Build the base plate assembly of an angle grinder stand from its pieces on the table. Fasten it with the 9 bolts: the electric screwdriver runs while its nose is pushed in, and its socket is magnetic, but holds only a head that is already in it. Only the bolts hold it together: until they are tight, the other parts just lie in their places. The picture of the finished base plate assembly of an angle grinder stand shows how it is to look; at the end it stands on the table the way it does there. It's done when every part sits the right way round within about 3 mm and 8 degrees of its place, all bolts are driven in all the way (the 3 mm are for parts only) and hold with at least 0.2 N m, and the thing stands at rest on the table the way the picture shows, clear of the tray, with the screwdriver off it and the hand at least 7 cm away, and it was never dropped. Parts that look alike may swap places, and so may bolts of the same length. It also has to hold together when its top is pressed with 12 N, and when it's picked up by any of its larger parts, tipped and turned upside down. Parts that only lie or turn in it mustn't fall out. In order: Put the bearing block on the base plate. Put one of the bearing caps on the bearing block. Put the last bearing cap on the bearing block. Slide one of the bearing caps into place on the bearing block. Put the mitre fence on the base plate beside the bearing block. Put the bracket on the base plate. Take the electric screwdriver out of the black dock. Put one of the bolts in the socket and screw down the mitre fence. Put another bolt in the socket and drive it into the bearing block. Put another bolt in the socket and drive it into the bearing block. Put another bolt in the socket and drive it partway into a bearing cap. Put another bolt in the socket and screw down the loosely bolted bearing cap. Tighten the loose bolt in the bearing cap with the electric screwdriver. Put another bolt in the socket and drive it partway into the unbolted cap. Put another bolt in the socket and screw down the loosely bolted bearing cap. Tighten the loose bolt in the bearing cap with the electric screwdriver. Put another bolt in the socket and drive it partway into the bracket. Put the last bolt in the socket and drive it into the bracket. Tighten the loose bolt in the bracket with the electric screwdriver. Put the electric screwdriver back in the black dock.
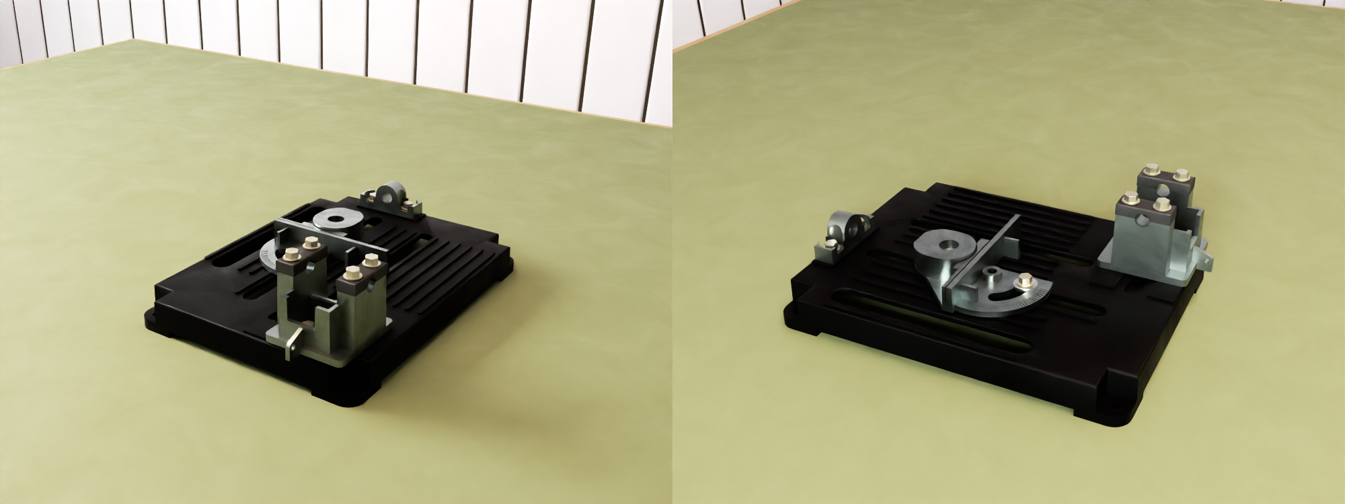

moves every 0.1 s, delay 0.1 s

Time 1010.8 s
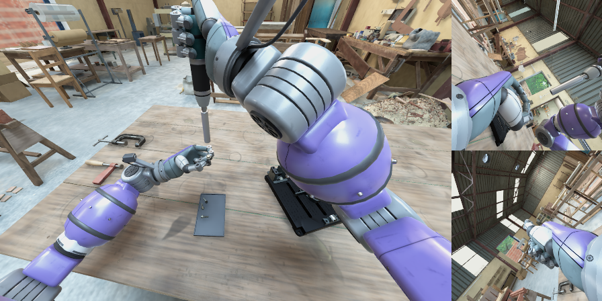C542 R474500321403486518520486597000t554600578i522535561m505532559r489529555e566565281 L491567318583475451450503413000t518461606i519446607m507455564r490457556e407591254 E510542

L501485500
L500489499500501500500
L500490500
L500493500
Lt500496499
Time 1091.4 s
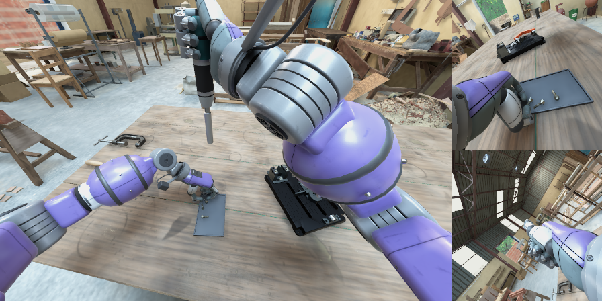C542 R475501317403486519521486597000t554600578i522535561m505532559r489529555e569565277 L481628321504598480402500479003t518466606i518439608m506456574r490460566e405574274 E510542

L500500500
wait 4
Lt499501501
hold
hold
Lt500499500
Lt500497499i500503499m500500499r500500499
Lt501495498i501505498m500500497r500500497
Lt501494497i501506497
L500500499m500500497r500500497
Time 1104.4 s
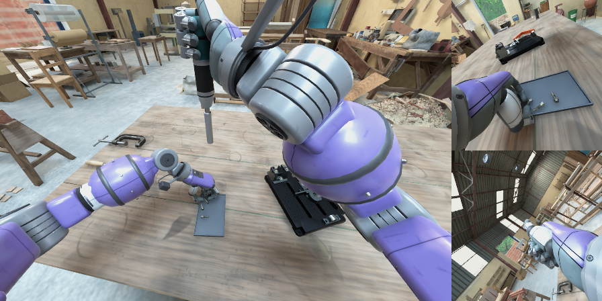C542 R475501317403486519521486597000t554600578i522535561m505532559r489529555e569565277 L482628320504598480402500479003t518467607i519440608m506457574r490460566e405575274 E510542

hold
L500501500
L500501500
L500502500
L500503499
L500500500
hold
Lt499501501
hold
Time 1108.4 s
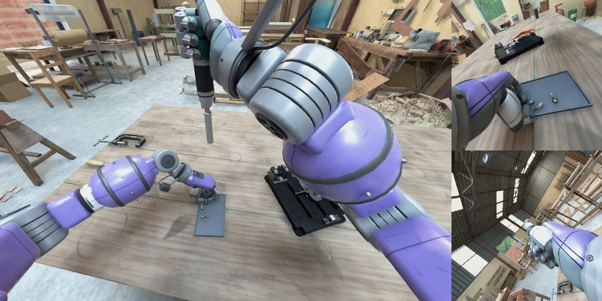C542 R475501317403486519521486597000t554600578i522535561m505532559r489529555e569565277 L482628319504598480402500479001t517464607i518441608m507456574r490460566e405575274 E510542

L500502500
L500500500
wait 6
Li500501500
Lt500499499i500502499r500500499
L500501501t500496498i500504498m500500498r500500498
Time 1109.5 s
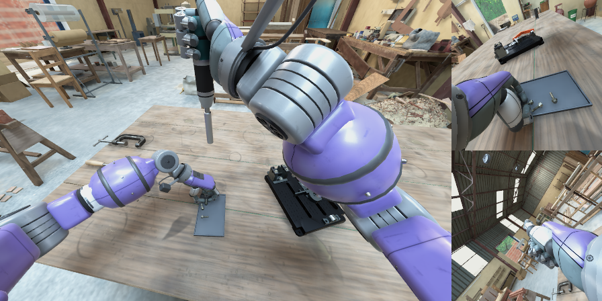C542 R475501317403486519521486597000t554600578i522535561m505532559r489529555e569565277 L482628319504598480402500479001t517465606i519441608m507456574r490460566e405576274 E510542

Lt501495497i501505497m500500497r500500497
L500500500t501495498i501505498m500500497r500500497
Lm500500497r500500497
Lt500497499m500500497r500500497
Lt500496499i500504499m500500497r500500497
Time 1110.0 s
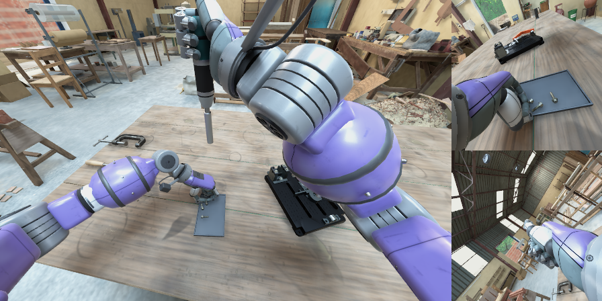C542 R475501317403486519521486597000t554600578i522535561m505532559r489529555e569565277 L482629319504598480402500479000t518461605i519445606m507456570r490460562e406576274 E510542

Lm500500497r500500497
Lt500495498i501505498m500500497r500499497
Lm500500497
Lm500500497r500499498
Li501505497m500499498r500499498
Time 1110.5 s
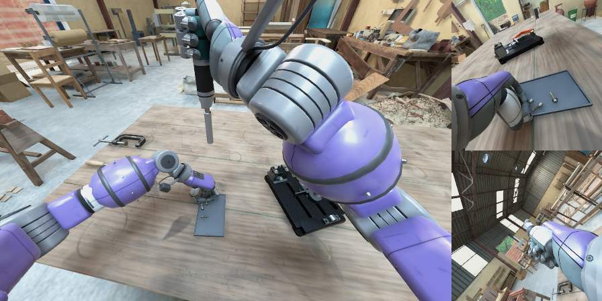C542 R475501317403486519521486597000t554600578i522535561m505532559r489529555e569565277 L482629319504598480402500479000t518460605i519446607m507456565r490459558e406576274 E510542

Lm500499498
Lr500499499
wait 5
L500497499t501496498
L500494499i501504498
L500490500t500497499
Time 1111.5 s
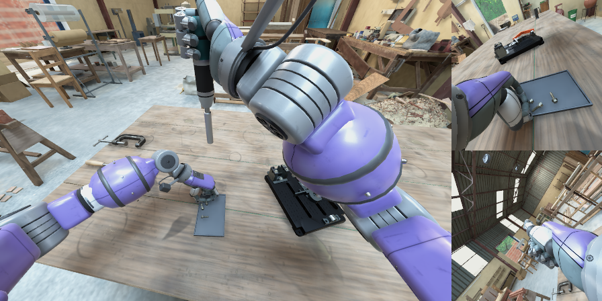C542 R475501317403486519521486597000t554600578i522535561m505532559r489529555e569565277 L482628319504598480402500479000t518460605i519446607m507455562r490457556e405575274 E510542

L500488500
L500487500
L499489500
L499493500
hold
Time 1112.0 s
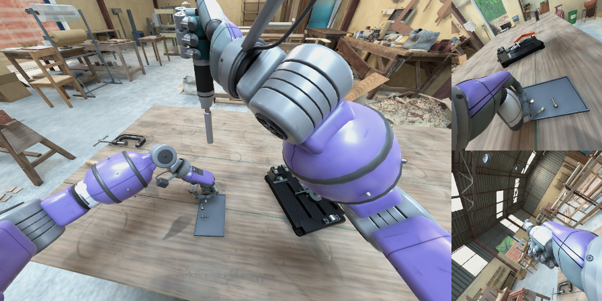C542 R475501317403486519521486597000t554600578i522535561m505532559r489529555e569565277 L482622319504598480402500479000t518460605i519446608m507455562r490457556e404573274 E510542

Lm500500501
hold
Lr500500501
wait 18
Lt501498499i500504497
hold
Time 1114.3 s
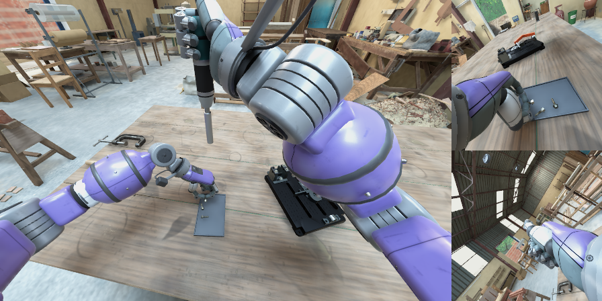C542 R475501317403486519521486597000t554600578i522535561m505532559r489529555e569565277 L482622319504598480402500479000t518460605i519446608m507455563r490457557e404573274 E510542

hold
hold
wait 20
Lt500497500
hold
hold
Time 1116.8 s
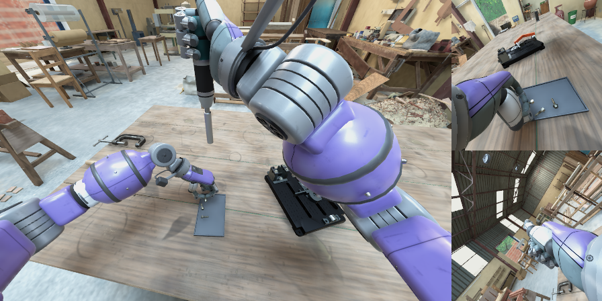C542 R475501317403486519521486597000t554600578i522535561m505532559r489529555e569565277 L482622319504598480402500479000t518461606i519446607m507455563r490457557e404573274 E510542

hold
Lt500498499
L505498499498499498500
L510495497496497496500
L515492494493495493500t500497498
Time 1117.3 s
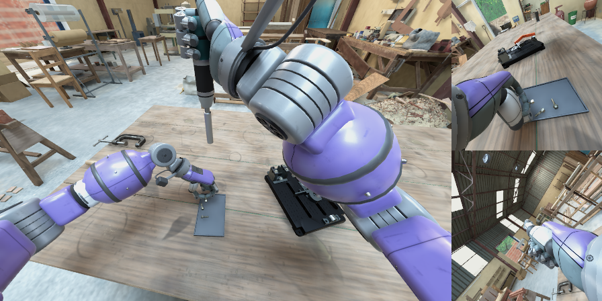C542 R475501317403486519521486597000t554600578i522535561m505532559r489529555e569565277 L483621319505598479402501479000t518461606i519446607m507455563r490457557e404574275 E510542

L519489492491493490500
L521487492489492488500
L520487493488492488500
L517487494488493489500
L516486494488493489500
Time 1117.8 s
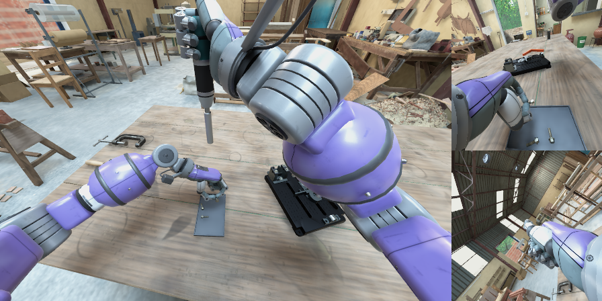C542 R475501317403486519521486597000t554600578i522535561m505532559r489529555e569565277 L493615315525590464407513465000t518461606i519446607m507455563r490457557e407577273 E510542

L515485494488493489500
L514485494487493489500
L512484495487493489500
L510484496487493489500
L507485497488493489500
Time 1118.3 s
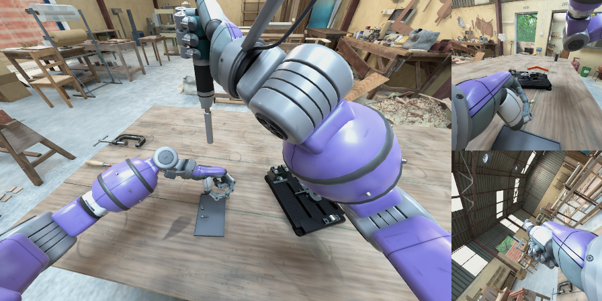C542 R475501317403486519521486597000t554600578i522535561m505532559r489529555e569565277 L502606311547572450416520450000t518461606i519446607m507455563r490457557e408581271 E510542

L506486498487493489500i501503498
L505485499486493489500
L503486499486494489500
L501486500487494489500
L500486500487494490500e498504491
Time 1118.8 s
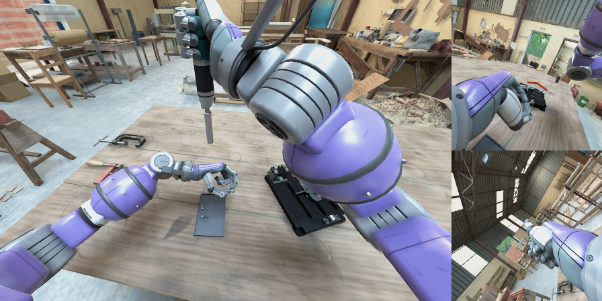C542 R475501317403486519521486597000t554600578i522535561m505532559r489529555e569565277 L506597310566548442427522435000t518461606i519446607m507455563r490457557e409585266 E510542

L498487501487494490500
L496488502487494489500
L495489502487494489500
L493490503486495489500
L491490503486495489500
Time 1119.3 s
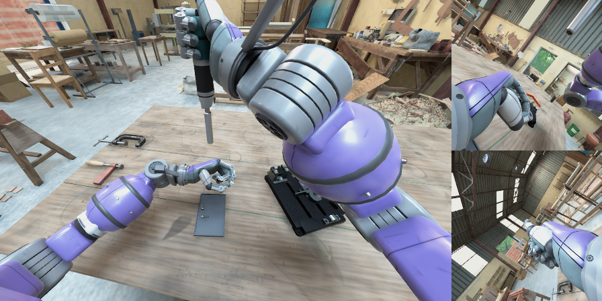C542 R475501317403486519521486597000t554600578i522535561m505532559r489529555e569565277 L505589310579520442439517422000t518461606i519446607m507455563r490457557e408588260 E510542

L489491504487494489500
L488492503487494489500
L486493503487495489500
L485494502487495489500
L484495502488495489500
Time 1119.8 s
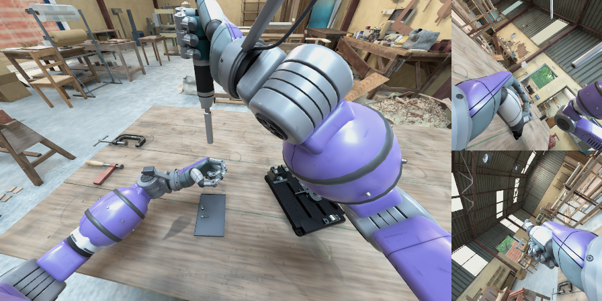C542 R475501317403486519521486597000t554600578i522535561m505532559r489529555e569565277 L499583313586489450450508414000t518461606i519446607m507455563r490457557e408592252 E510542

L487496501490496491500e504507484
L490497501493498494500t500496498
L495499501496499496500
hold
L500500500
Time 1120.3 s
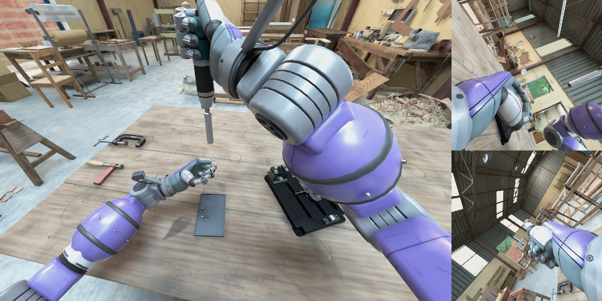C542 R475501317403486519521486597000t554600578i522535561m505532559r489529555e569565277 L493581314586470458456500410000t518461606i519446607m507455563r490457557e409594245 E510542

hold
hold
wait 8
Li500503499
hold
hold
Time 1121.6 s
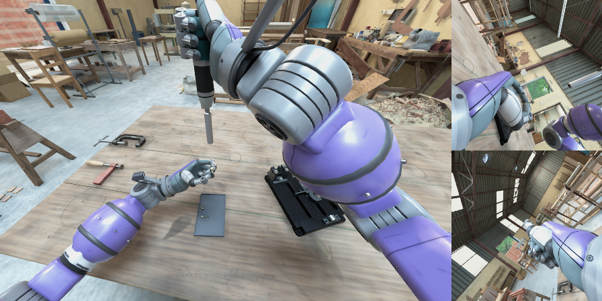C542 R475501317403486519521486597000t554600578i522535561m505532559r489529555e569565277 L493581314585469458456500410000t518460606i519446607m507455563r490457557e409595245 E510542

hold
hold
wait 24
L500495500501501500500
L500486501501504500500
L501478501502506500500
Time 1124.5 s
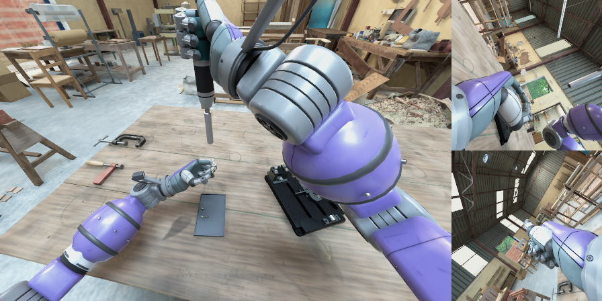C542 R475501317403486519521486597000t554600578i522535561m505532559r489529555e569565277 L493580314585469458456500410000t518460606i519446607m507455563r490457557e409594246 E510542

L502473502502507500500
L501472501502508500500
L501472501502508500500
L501477500502506500500
L500482501501504500500
